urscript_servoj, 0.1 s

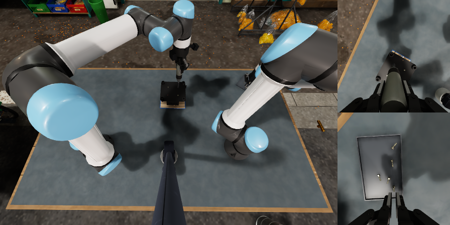R joints -36 13 125 138 90 -172, 507 -582 46, -1 1 -100, -69 -72 0, 8. L joints 39 13 83 97 90 -23, 432 -54 294, 1 -2 -100, -88 -47 0, 36. Camera -99 1 842, 43 0 -90, 1 -100 0
servoj([-0.6353, 0.2242, 2.1827, 2.4021, 1.5697, -3.0087]) # right
rq_move(231) # right
servoj([0.6791, 0.2275, 1.4572, 1.6961, 1.5660, -0.4038]) # left
rq_move(149) # left

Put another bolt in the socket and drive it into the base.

servoj([-0.6352, 0.2350, 2.1872, 2.4174, 1.5700, -3.0085]) # right
rq_move(228) # right
servoj([0.6789, 0.2271, 1.4674, 1.7081, 1.5656, -0.4044]) # left
rq_move(176) # left
